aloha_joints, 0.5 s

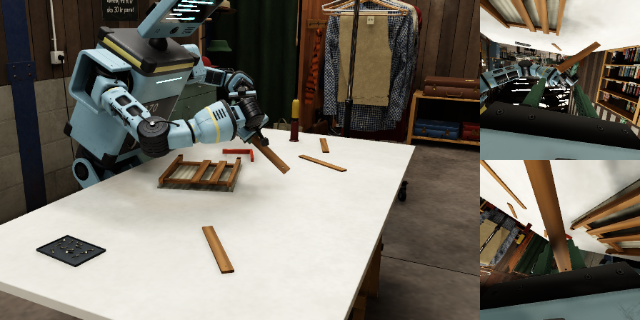R joints 92 25 -59 83 -70 77 73, 517 -5 928, -28 76 -59, -51 -64 -58, 29. L joints 49 79 -31 140 113 -21 -46, 398 156 991, 36 -89 -27, 93 35 11, 54. Torso joints 383. Base. Camera 1149 -1493 1328, -40 87 -29, 91 42 2
[0.859, 1.371, -0.549, 2.438, 1.969, -0.373, -0.804, 0.49, 1.608, 0.435, -1.030, 1.452, -1.217, 1.348, 1.267, 0.27, 0.383, 0.000, 0.000, 0.000]

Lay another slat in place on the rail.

[0.850, 1.367, -0.544, 2.435, 1.982, -0.373, -0.824, 0.47, 1.465, 0.469, -0.939, 1.631, -1.000, 1.159, 1.648, 0.00, 0.383, 0.000, 0.000, 0.000]
